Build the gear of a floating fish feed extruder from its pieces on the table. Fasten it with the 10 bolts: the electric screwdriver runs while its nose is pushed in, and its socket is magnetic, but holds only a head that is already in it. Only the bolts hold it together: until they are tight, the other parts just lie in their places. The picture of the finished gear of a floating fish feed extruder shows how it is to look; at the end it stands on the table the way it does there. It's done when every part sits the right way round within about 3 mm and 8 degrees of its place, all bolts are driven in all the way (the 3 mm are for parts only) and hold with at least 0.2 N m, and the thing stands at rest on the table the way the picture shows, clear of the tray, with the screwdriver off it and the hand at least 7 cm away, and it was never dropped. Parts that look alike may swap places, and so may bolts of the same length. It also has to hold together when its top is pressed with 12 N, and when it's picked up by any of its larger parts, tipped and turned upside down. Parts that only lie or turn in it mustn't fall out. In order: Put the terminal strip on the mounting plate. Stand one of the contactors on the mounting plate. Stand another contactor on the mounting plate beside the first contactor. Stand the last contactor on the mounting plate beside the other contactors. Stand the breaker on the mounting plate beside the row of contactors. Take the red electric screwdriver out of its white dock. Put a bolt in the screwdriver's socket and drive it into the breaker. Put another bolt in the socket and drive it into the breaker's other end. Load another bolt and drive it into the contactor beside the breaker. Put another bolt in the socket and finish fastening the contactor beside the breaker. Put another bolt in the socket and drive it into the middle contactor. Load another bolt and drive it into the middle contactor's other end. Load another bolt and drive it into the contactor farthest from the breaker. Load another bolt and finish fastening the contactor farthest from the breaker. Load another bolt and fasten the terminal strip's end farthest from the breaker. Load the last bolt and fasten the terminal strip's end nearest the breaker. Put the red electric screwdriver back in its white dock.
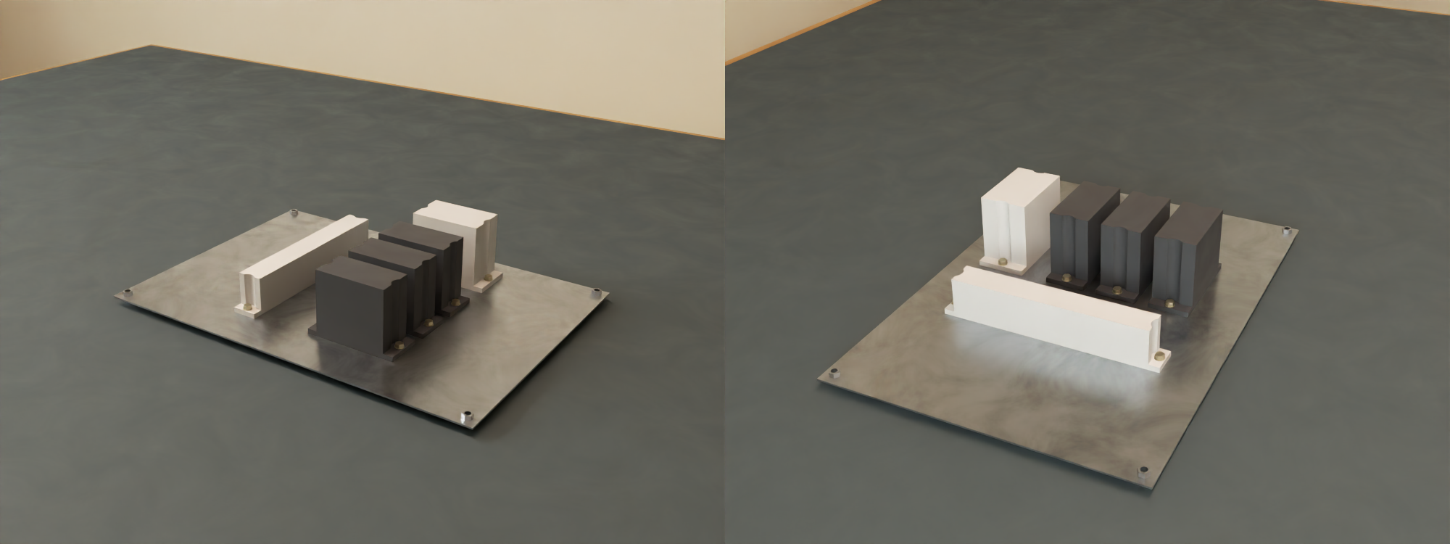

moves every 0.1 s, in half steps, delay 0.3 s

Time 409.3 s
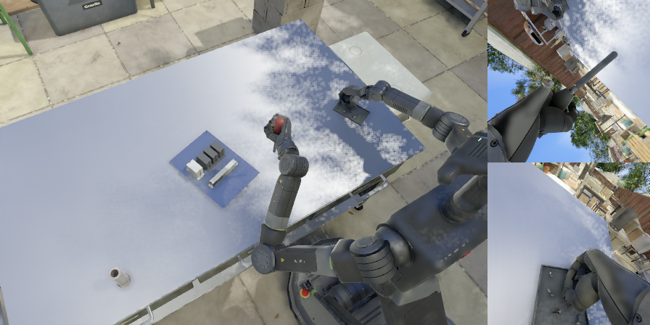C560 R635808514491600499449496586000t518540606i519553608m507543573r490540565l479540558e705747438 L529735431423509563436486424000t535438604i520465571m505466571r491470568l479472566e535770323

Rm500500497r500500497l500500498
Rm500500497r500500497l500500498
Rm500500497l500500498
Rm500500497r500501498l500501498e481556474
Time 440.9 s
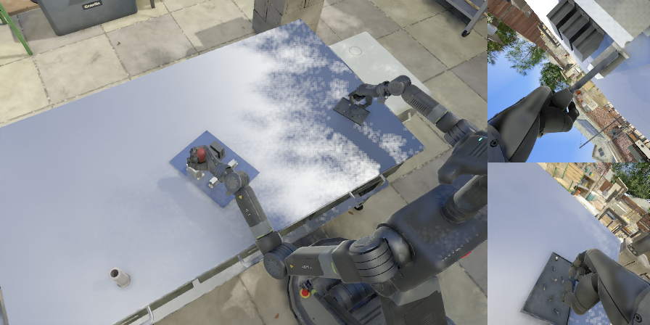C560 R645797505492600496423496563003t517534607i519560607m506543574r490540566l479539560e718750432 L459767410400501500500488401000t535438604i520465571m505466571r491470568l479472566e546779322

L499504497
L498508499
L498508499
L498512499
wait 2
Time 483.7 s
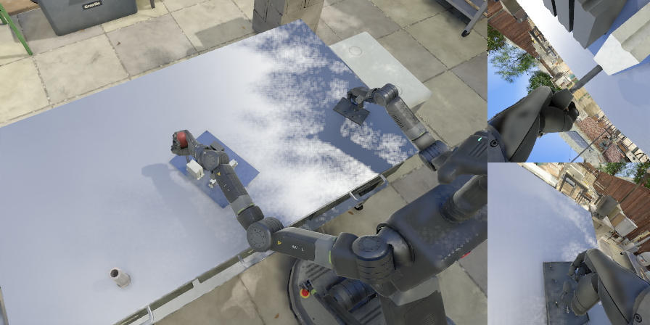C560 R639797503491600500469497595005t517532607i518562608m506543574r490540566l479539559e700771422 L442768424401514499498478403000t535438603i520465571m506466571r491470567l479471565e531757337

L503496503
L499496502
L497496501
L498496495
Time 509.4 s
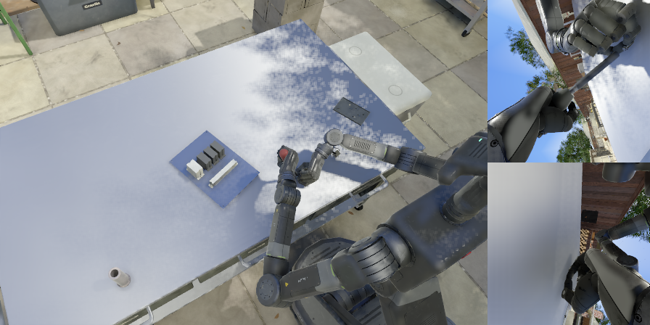C560 R569806414418557492511501401000t518539606i519551607m507545562r490543556l478541551e675774418 L545773425446530579422519440000t535438603i520464571m506466571r491470567l479471565e539774298

L506504500
L504504499r499490484
L504502499
L504504501
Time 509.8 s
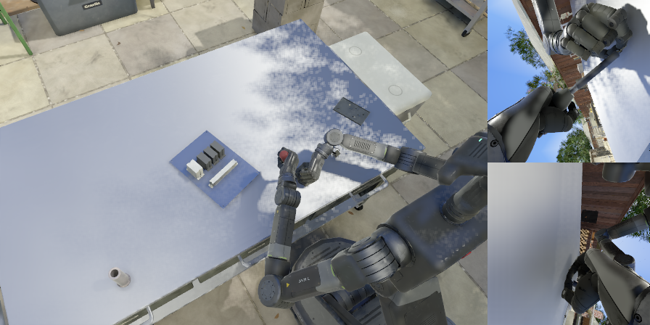C560 R569806414418557492511501401000t518539606i519551607m507545562r490543556l478541551e675774418 L546776425446530579422519440000t535438603i520464571m506466571r491470567l479471565e541776298

L506508502
L508512501l499488482
L507510498499500502500m500489485
hold
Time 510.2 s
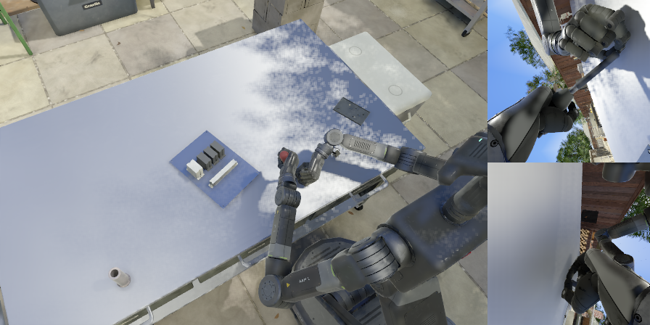C560 R569806414418557492511501401000t518538606i519551607m507545562r490543556l478541551e675774418 L546777425447530579422519440000t535438603i520465571m506466571r491470567l479471565e541776298

R502500501 L506506502
L507506505
Ri501496498 L506506500
Rm500500501r500499501l500500501
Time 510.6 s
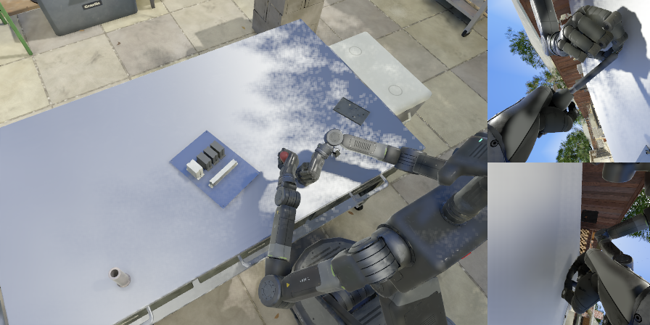C560 R569806414418557492511501401000t518538606i519551607m507545562r490543556l478541551e675774418 L546778425447530579422519440000t535438603i520465571m506466571r491470567l479471565e541776298

Rt500502499m500499502r500499502 L504506499
Rt500503499
Rr499500500 L504506499
Ri500496497m500501499 L508504496
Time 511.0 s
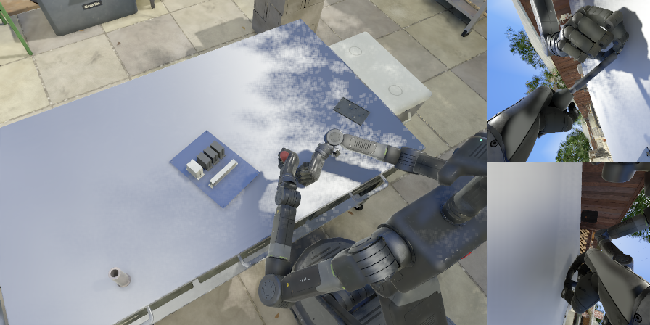C560 R570806414418557492511501401000t518539606i520551607m507545563r490543556l478541551e675774418 L546778426447531579422519440000t535438603i520465571m506466571r491470567l479471565e541776298

Rr500501499l500500499 L507504498
L506504502
L502502501
Rr500500499 L503500499
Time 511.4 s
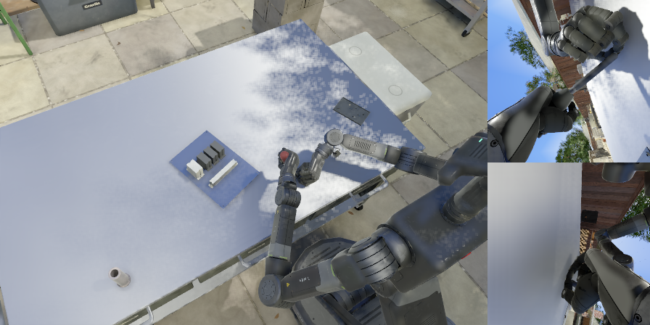C560 R570806414418557492511501401000t518539606i519551607m507545564r489542557l478541552e676774418 L547778425447531579422519440000t535438603i520465571m506466571r491470567l479471565e541776298

L501498496
L501496496
Rl501501500 L501494498
L499492497
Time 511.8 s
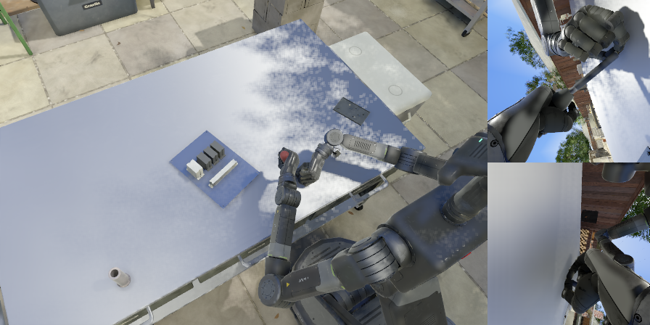C560 R570806414418557492511501401000t518539606i519551607m507545563r490543556l478541551e676774418 L546777426447531579422519440000t535438603i520465571m506466571r491470567l479471565e541776298

L499486497
L496482499
L496480499
L494478498
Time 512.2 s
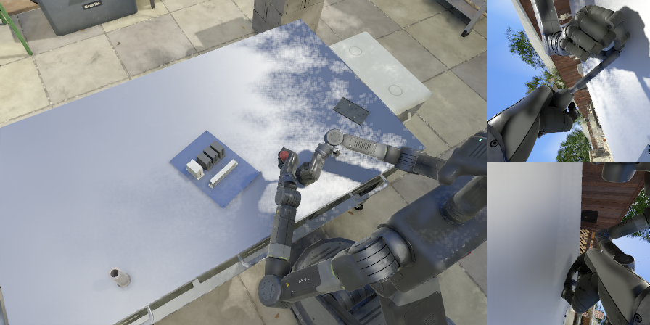C560 R570806414418557492511501401000t518539606i519551607m507545563r490543556l478542551e676774418 L546776425447530579422518440000t535438603i520465571m506466571r491470567l479471565e541776298

L492476497
L494478500
L496486501
L500492500
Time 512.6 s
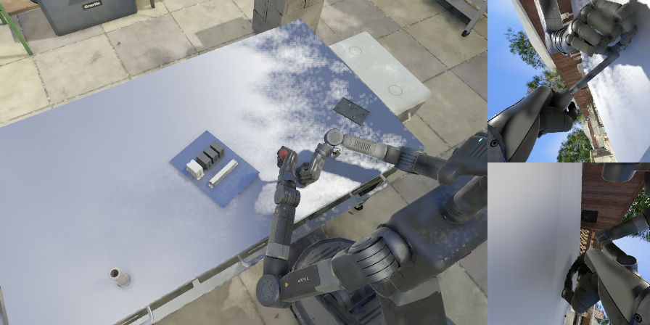C560 R570806414418557492511501401000t518539606i519551607m507545563r490543556l478542551e676774418 L545773425446530579422518440000t535438603i520465571m506466571r491470567l479471565e539774298

hold
hold
hold
Lm499489486
hold
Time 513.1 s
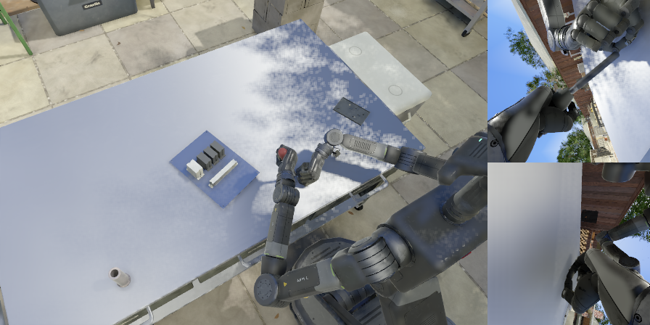C560 R570806414418557492511501401000t518539606i519551607m507545563r490543556l478542551e676774418 L544771425446530579422518440000t535438603i520465571m505466571r491470567l479471565e537772298

hold
hold
hold
hold
hold
hold
Lm500489485
hold
Lr500489484l498488482
hold
hold
hold
hold
Ll499488482
hold
Lr499490484
hold
Li502492485m500489486
hold
hold
hold
Li501492485r499490484
hold
hold
hold
hold
hold
Lr498490484
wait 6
Lr499489484
hold
hold
hold
L504498499
L510512501e515516501
L518526504
L518526504
L512514502r499489484
L506506500
L504506499
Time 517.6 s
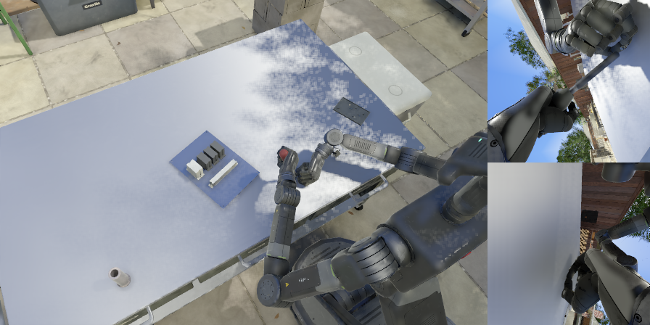C560 R570806414418557492510501401000t518539606i519551607m507545563r490543556l478542551e676774418 L545775425446530579422518440000t535438603i520464571m505466571r491470567l479471565e540775298

L504504499
L504502501
L506508502
L506512502i501492485
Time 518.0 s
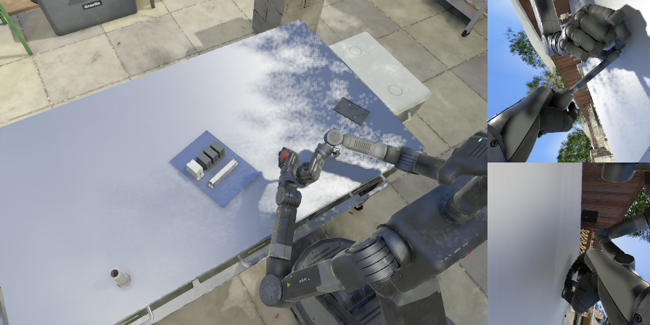C560 R570806414418557492511501401000t518539606i519551607m507545563r490543556l478542551e676774418 L546776426446529579422518440000t535438603i520465571m505466571r491470567l479471565e542777298

Rt500503499 L506512500
hold
hold
L506506502
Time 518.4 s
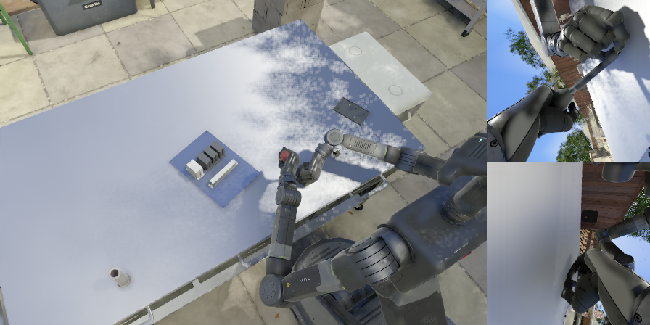C560 R570806414418557492510501401000t518539606i519552607m507545563r490543556l478542551e676774418 L547777426447530579422518440000t535438603i520465571m505466571r491470567l479471565e542777299

L504506501
Rt500502499i501496498 L504504499
Rm500500501r500500501l500499501 L504504499
Rm500499501 L506504502m500489485
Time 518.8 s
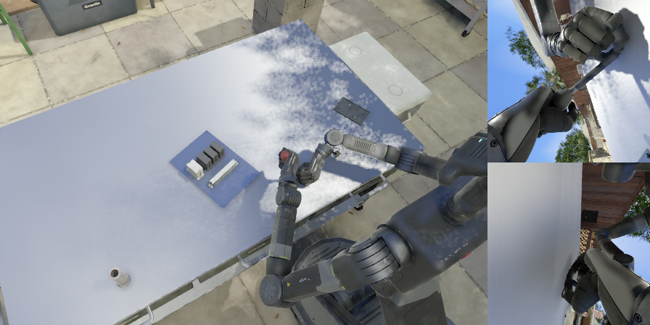C560 R570806414418557492510501401000t518539606i519552607m507545563r490543556l478542551e676774418 L547778426447531579422519440000t535438603i520465571m505466571r491470567l479471565e542777299

Rr500499501l500499502
Rt500503499l501500501 L505504498r500489484
Ri501495497l501500500 L504504499
Rm500501499r500501499l500501499 L504504501
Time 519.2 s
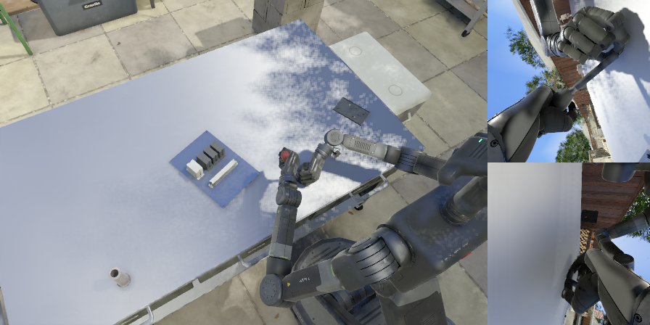C560 R570806414418557492510501401000t518539605i520551607m507545564r490543557l478541551e676774418 L547778426447531579422519440000t535438603i520465571m505466571r491470567l479471565e542777299

L504502501
L503500499
L501496498
L501494498r499489484
